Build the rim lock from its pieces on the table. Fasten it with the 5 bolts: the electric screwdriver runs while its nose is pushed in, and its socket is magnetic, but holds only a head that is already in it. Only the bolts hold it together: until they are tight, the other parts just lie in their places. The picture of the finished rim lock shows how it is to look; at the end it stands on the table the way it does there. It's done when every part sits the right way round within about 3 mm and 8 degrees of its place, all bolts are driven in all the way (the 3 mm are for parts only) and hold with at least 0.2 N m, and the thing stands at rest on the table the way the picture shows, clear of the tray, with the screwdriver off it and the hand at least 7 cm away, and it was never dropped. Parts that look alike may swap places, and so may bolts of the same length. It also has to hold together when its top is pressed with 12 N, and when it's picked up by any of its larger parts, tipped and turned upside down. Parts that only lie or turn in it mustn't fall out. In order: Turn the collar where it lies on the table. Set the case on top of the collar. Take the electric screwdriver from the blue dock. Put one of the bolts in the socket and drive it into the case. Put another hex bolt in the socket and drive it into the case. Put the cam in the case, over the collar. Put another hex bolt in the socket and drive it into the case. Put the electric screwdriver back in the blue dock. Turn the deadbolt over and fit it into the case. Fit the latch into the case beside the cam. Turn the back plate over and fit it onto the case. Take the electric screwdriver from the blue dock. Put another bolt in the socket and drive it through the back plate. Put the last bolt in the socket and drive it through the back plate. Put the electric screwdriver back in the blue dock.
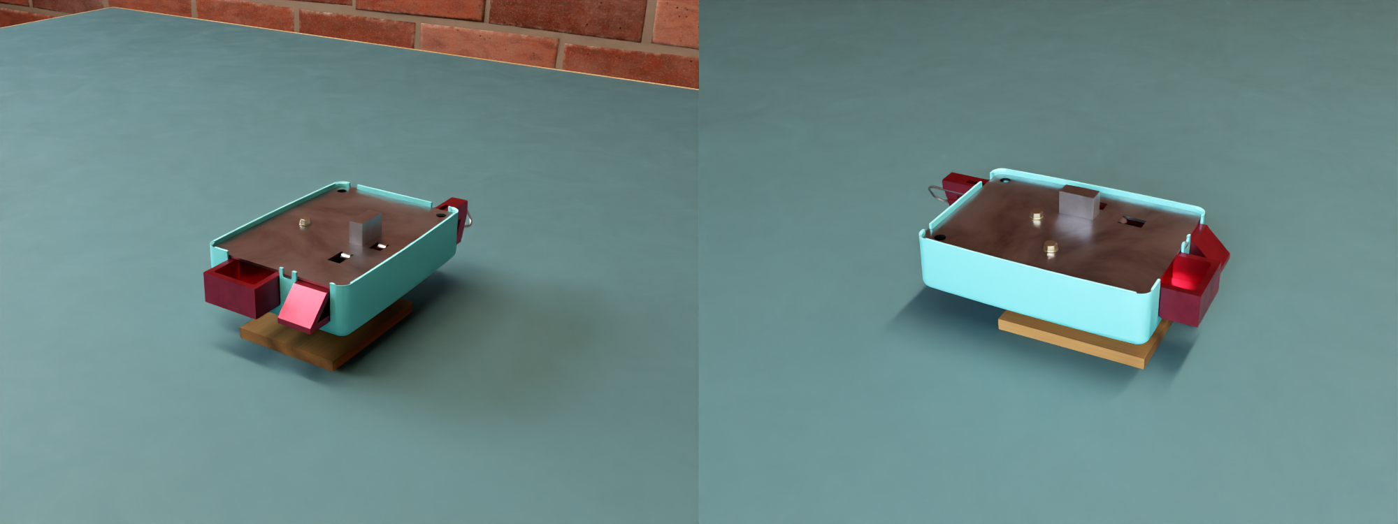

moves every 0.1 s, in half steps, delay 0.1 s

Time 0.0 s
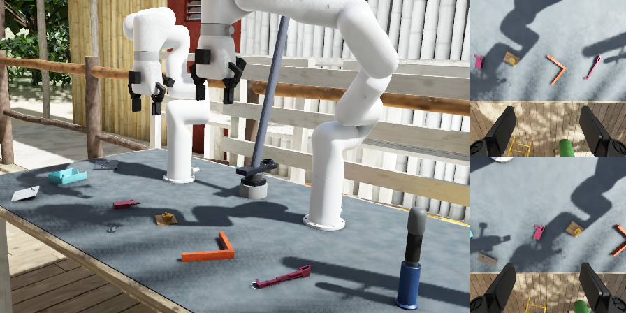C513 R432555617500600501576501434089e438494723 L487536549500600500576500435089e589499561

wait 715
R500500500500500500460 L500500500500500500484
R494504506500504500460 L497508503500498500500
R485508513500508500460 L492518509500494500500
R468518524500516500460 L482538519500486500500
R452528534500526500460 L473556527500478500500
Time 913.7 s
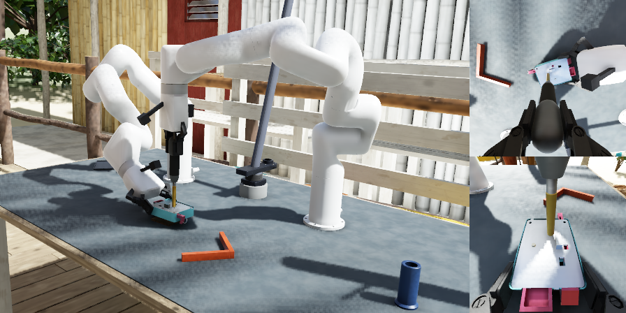C513 R450623591568549445437500423085e391520690 L459575581501600499444502583035e561502554

hold
hold
hold
hold
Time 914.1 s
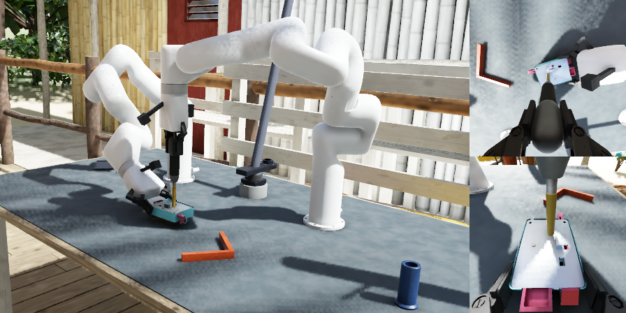C513 R450623591568549445437500423085e391520690 L459575581501600499444502583035e561502554

hold
hold
hold
hold
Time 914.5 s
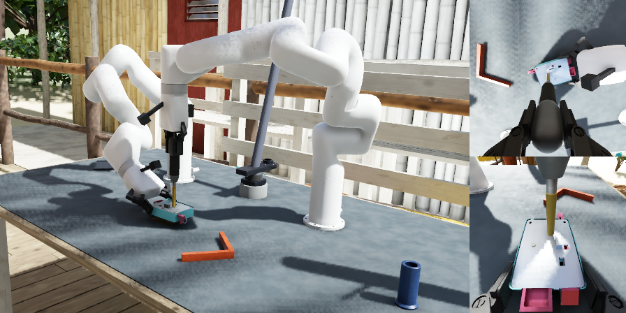C513 R450623591568549445437500423085e391520690 L459575581501600499444502583035e561502554

hold
hold
hold
hold
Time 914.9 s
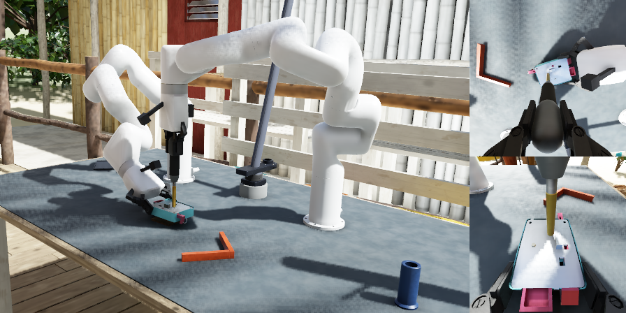C513 R450623591568549445437500423085e391520690 L459575581501600499444502583035e561502554

hold
hold
hold
hold
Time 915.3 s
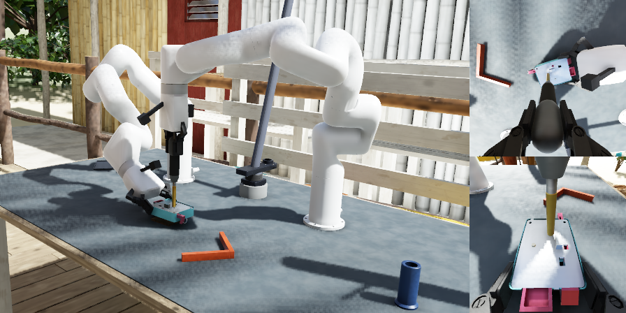C513 R450623591568549445437500423085e391520690 L459575581501600499444502583035e561502554

hold
hold
hold
hold
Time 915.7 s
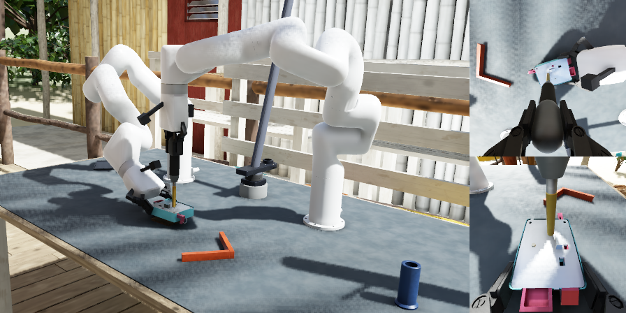C513 R450623591568549445437500423085e391520690 L459575581501600499444502583035e561502554

hold
hold
hold
hold
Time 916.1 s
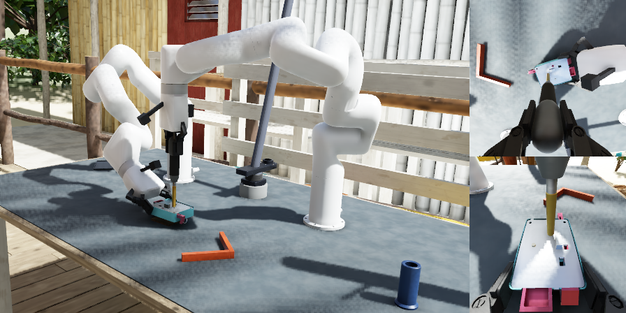C513 R450623591568549445437500423085e391520690 L459575581501600499444502583035e561502554

hold
hold
hold
hold
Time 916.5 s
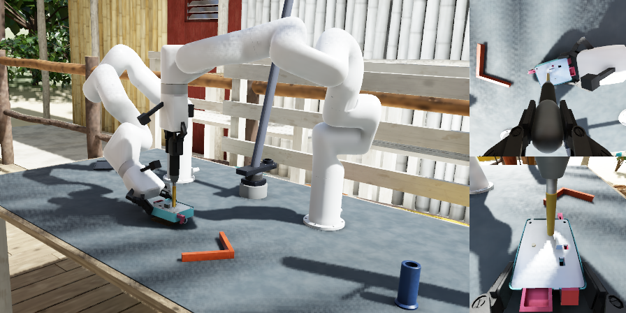C513 R450623591568549445437500423085e391520690 L459575581501600499444502583035e561502554

hold
hold
hold
hold
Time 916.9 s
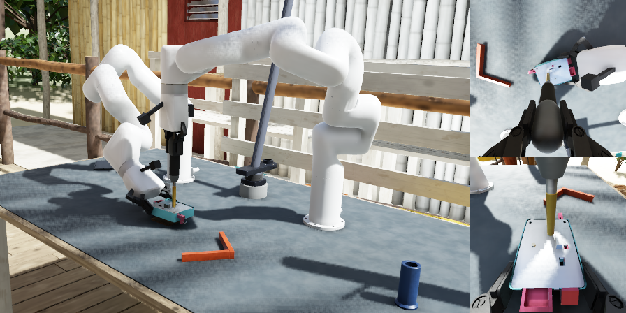C513 R450623591568549445437500423085e391520690 L459575581501600499444502583035e561502554

hold
hold
hold
hold
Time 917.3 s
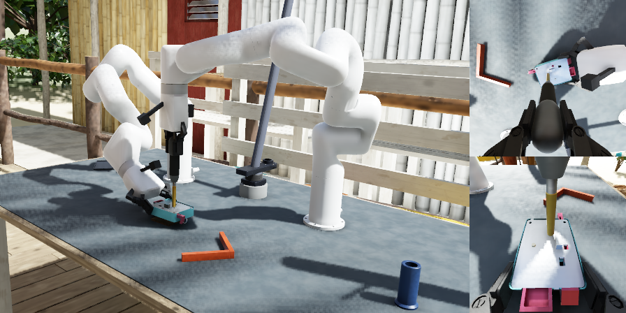C513 R450623591568549445437500423085e391520690 L459575581501600499444502583035e561502554

hold
hold
hold
hold
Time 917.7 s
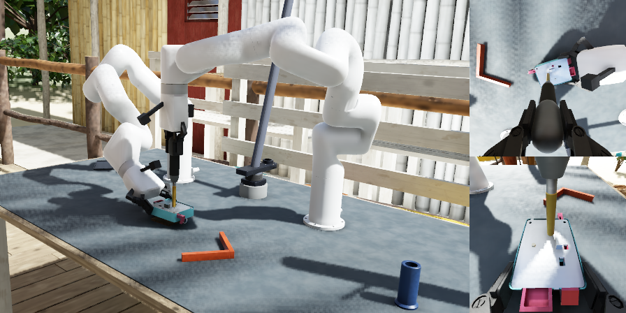C513 R450623591568549445437500423085e391520690 L459575581501600499444502583035e561502554

hold
hold
L501498501
hold
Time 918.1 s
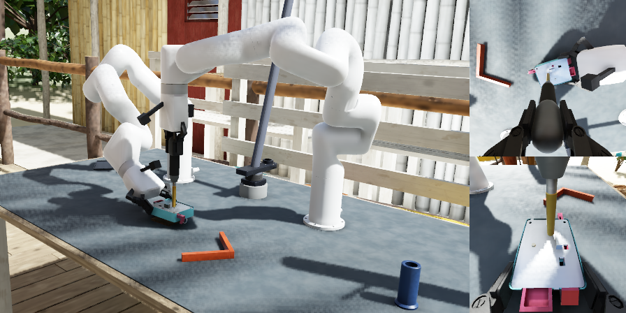C513 R450623591568549445437500423085e391520690 L459575581501600499444502583035e561502554

L503502500
L503506500
L504508499
L504510499
